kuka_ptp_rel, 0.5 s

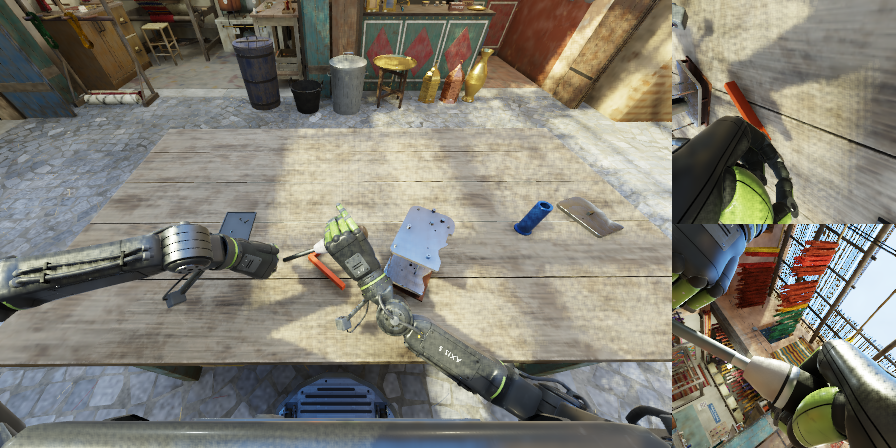R joints 9 28 -52 117 -101 -26 84, 441 8 166, 96 25 -15, -1 55 83, 0, tips 15 43 122, 21 49 125, 4 45 121, -12 47 122, -27 89 109. L joints 66 64 -87 131 51 -52 -56, 417 183 79, 74 14 -65, 28 83 49, 0, tips 18 -39 106, 19 -52 108, 6 -45 63, -11 -43 56, -22 -42 51. Torso joints 374. Base. Head 0 50. Camera 98 1 579, 64 0 -77, 0 -100 0

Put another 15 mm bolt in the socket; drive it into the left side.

L: PTP_REL {A1 0.48, A2 2.25, A3 -1.53, A4 1.66, A5 1.80, A6 3.58, A7 -10.83}
